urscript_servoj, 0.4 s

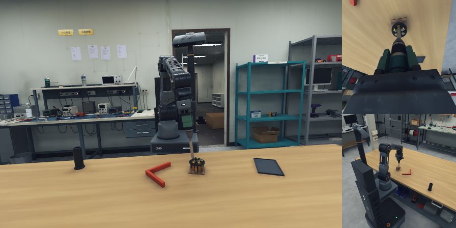R joints -18 5 112 6 57 -67, 436 139 213, 8 13 -99, -99 15 -6, 35. Torso joints 405. Base. Camera 1158 143 369, -98 -11 -15, -10 99 -4
servoj([-0.3117, 0.0802, 1.9578, 0.1091, 0.9874, -1.1720])
rq_move(159)
set_torso([0.405])
set_base([0.000, 0.000, 0.0000])

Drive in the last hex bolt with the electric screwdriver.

servoj([-0.3133, 0.0832, 1.9600, 0.1094, 0.9811, -1.1715])
rq_move(255)
set_base([0.000, 0.000, 0.0002])
